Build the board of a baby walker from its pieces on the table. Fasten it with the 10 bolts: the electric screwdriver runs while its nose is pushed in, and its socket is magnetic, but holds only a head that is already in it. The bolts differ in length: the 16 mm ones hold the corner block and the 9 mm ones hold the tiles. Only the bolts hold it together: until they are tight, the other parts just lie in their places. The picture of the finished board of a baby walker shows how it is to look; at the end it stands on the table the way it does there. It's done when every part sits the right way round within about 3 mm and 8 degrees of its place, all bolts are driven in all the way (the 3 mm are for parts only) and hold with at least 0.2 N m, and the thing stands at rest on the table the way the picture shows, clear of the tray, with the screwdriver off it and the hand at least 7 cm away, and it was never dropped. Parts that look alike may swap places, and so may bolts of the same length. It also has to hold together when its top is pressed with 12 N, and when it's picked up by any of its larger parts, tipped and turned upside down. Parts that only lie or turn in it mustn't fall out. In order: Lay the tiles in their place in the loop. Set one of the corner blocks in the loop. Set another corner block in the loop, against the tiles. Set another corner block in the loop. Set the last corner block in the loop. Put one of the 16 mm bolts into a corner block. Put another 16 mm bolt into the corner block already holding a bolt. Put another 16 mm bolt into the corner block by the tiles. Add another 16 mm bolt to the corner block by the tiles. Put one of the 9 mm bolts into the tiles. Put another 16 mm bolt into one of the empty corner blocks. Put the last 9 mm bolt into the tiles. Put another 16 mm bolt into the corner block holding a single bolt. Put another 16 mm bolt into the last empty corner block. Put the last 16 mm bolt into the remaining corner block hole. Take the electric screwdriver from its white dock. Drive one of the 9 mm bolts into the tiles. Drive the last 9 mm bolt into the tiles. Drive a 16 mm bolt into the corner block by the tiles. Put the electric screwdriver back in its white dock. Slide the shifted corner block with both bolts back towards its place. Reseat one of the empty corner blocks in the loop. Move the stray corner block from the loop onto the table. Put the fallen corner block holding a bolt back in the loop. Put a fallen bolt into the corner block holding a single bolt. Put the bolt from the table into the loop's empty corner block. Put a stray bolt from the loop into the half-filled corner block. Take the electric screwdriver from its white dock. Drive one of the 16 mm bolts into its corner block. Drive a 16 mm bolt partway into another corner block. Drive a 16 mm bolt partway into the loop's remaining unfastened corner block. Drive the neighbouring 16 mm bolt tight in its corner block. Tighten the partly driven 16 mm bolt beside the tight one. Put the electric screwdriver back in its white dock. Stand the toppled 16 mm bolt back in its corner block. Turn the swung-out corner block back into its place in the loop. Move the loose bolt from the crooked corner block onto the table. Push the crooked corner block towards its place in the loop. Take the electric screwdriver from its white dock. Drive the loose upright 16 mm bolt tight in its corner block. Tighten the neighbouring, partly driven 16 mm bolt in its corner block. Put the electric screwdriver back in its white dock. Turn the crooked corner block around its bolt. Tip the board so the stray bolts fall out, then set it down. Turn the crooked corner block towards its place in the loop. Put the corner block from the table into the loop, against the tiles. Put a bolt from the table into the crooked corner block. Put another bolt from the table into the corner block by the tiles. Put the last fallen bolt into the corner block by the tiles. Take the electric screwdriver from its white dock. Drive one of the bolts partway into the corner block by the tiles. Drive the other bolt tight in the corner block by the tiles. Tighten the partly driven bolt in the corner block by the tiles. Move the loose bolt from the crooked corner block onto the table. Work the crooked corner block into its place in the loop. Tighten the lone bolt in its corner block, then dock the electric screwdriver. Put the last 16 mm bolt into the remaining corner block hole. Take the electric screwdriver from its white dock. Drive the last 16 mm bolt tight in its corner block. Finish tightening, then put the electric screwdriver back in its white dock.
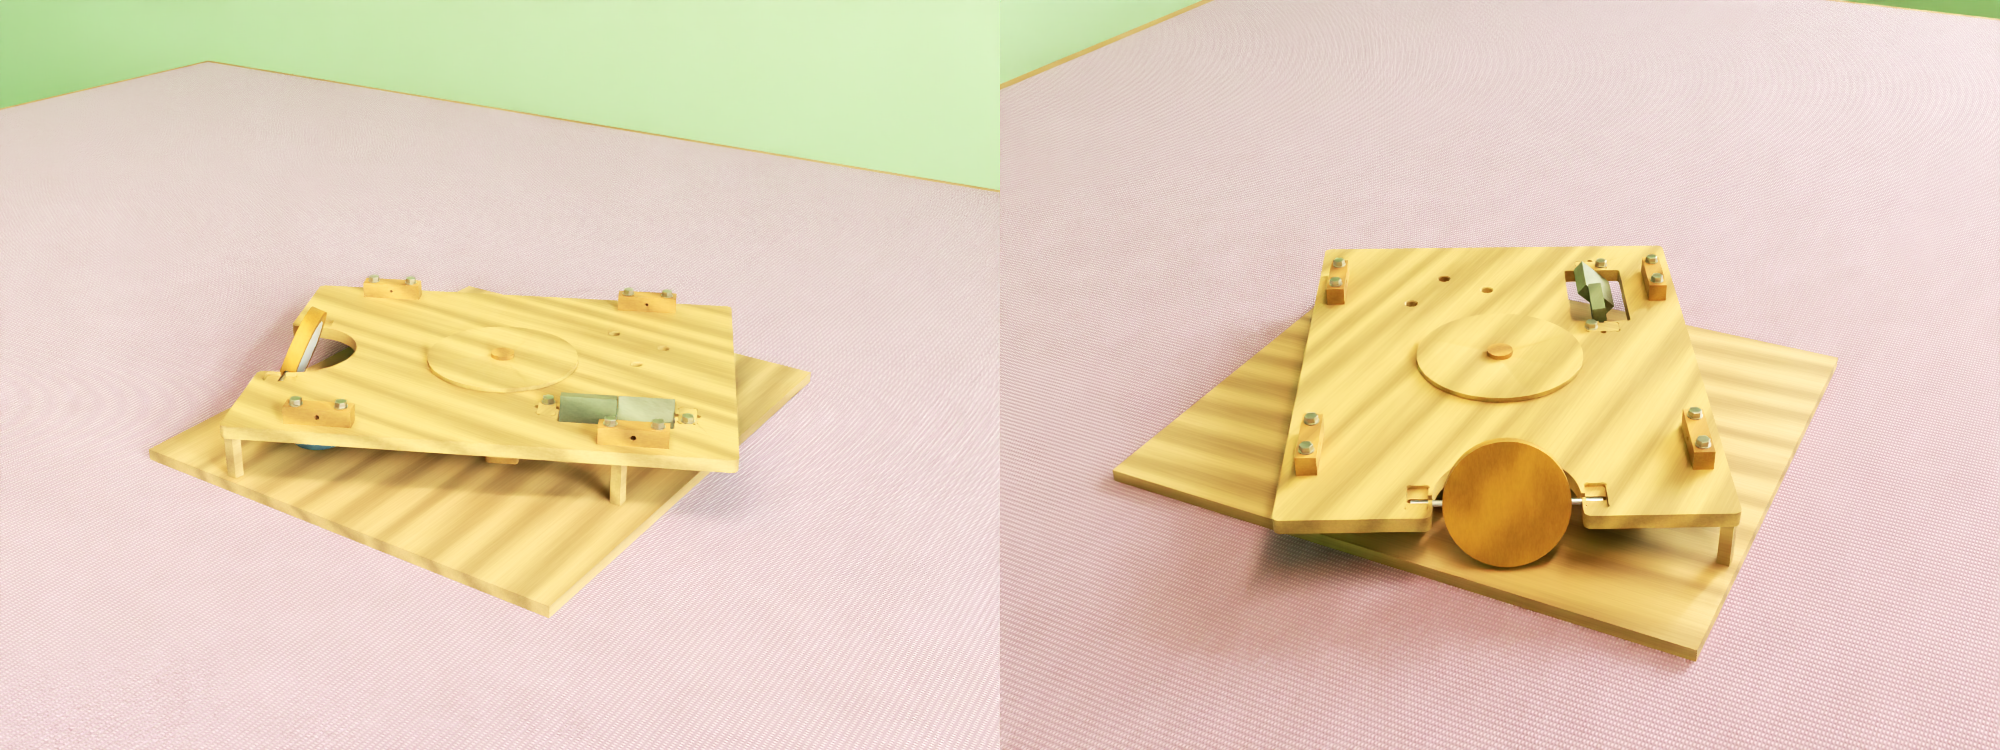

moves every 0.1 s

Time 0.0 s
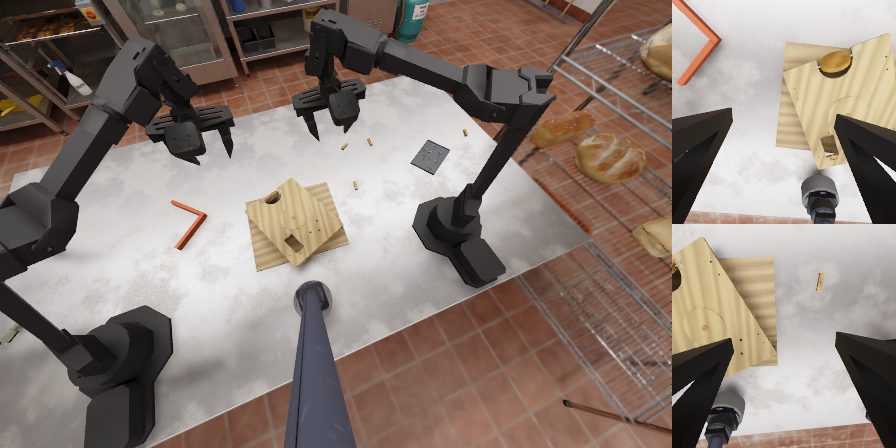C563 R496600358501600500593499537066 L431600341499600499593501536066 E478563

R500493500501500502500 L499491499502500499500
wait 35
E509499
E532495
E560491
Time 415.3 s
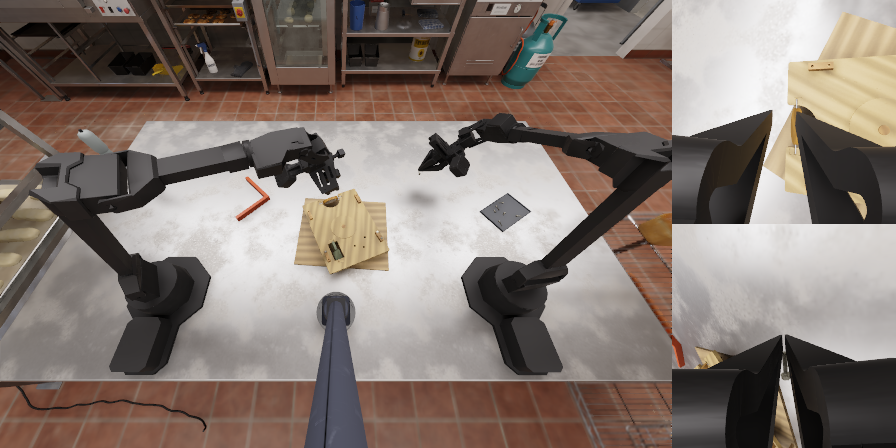C560 R567649383440580508577560480002 L499625356532586540536528411015 E500560

R434481499487511516500 L507497512
R434481496486510516500 L506495507
R435481493485510515500
R436480490484509515500
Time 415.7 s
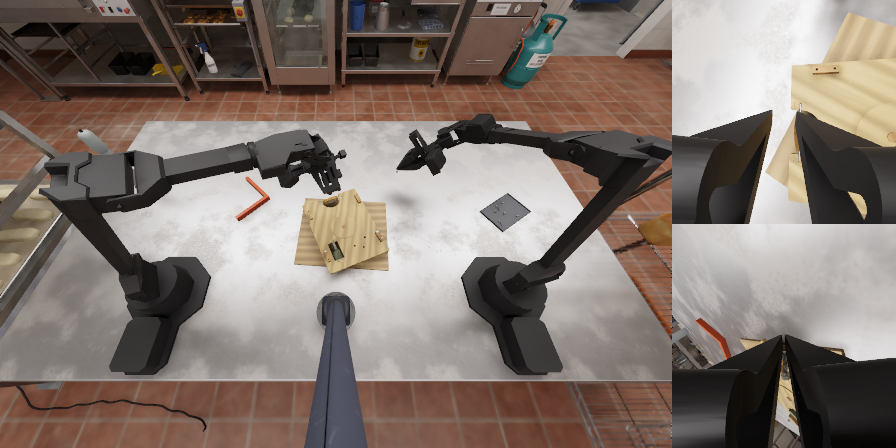C560 R547646381429570502563566459002 L500627357533585541536529411015 E500560

R438480488483509514500
R441479488483508514500
R442479487482507513500
R443478485481507513500
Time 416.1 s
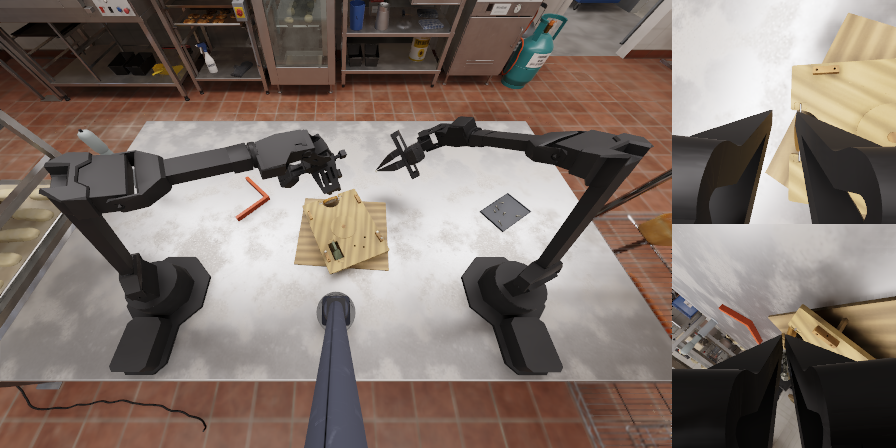C560 R529642376420560495550562439002 L500627357533585541536529411015 E500560

R444478482481506512500
R445479480481505511500
R447479479481505511500
R450479478480504510500
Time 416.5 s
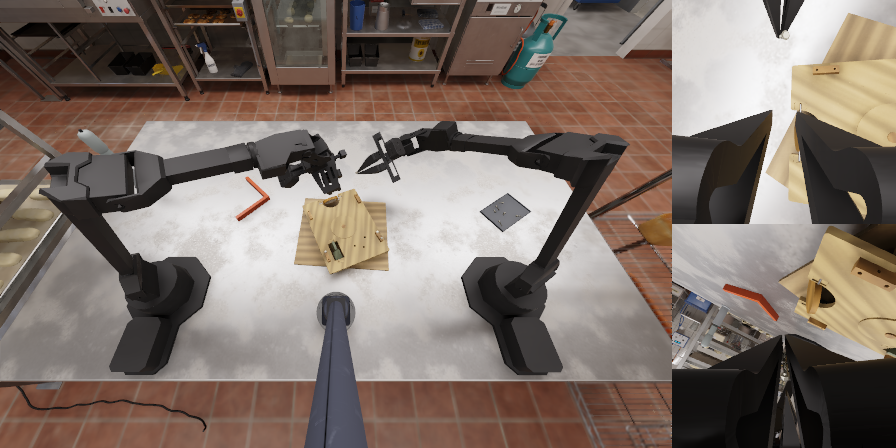C560 R512638368414549488539550423002 L500627357533585541536529411015 E500560

R455479479482504509500
R461480481485503508500
R468482484488502507500
R476484489491501506500
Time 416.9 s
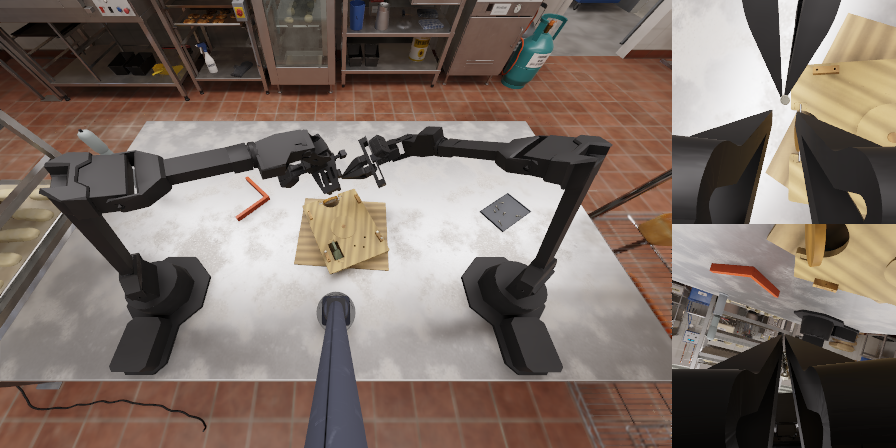C560 R501635361411541482534537414002 L500627357533585541536529411015 E500560

R483486494494501505500
hold
R493489500
hold
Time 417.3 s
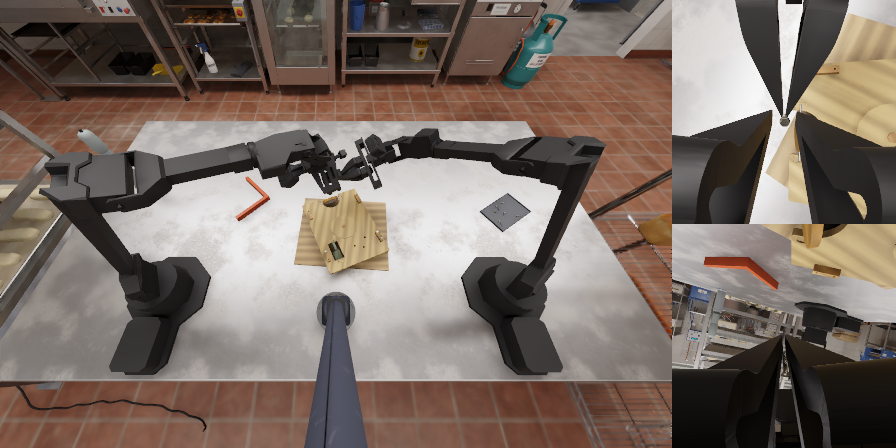C560 R498634360410539481533533412002 L500627357533585541536529411015 E500560

hold
hold
hold
R497490502
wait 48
L502489503
L501488502
L501486501
L502484500
L503482500502500497500
hold
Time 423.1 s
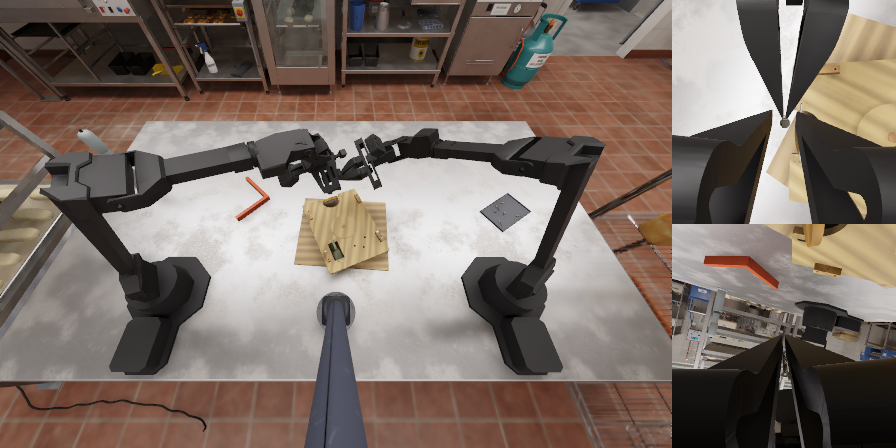C560 R498634360410539481533533412002 L500626357532585541536529411015 E500560

L504484499
L504487500
L504489501501500497500
L504491503
L503493504
